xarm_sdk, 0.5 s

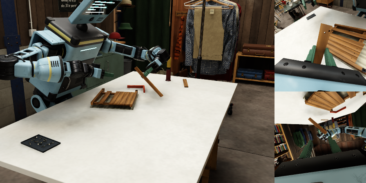R 403 -156 993, 33 91 -27, -94 34 1, 52. L 506 114 942, -30 -81 -51, -69 55 -47, 29. Base. Camera 1149 -1393 1328, -40 87 -29, 91 42 2
right.set_servo_cartesian([402.7, -156.4, 992.5, 177.6, 74.1, -112.3])
right.set_gripper_position(398)
left.set_servo_cartesian([506.0, 113.7, 941.8, -137.7, -46.2, -161.8])
left.set_gripper_position(227)
base.move(0.0, 0.0, 0.0)

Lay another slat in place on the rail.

right.set_servo_cartesian([400.9, -155.2, 992.1, 176.5, 75.0, -113.5])
left.set_servo_cartesian([466.4, 13.0, 985.4, -135.1, -73.1, -156.3])
left.set_gripper_position(0)
base.move(-0.1, 0.1, 0.0)
